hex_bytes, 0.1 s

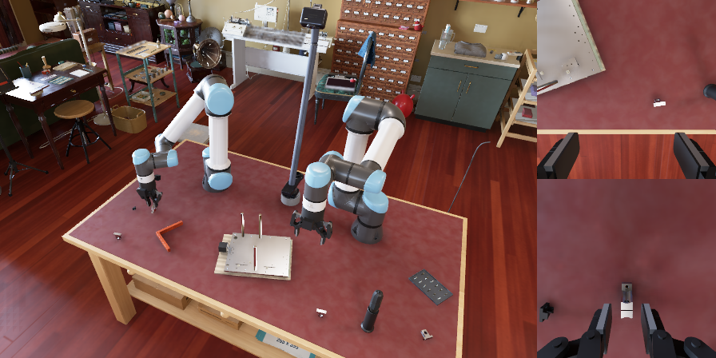R -556 1194 1347, 0 100 0, 96 0 -29, 29. L 163 938 888, -1 100 -1, 91 0 -42, 85. Camera 1252, 1 61 79, 100 -2 0

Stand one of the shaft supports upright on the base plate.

8047FE843800800800A87800800800800800800000
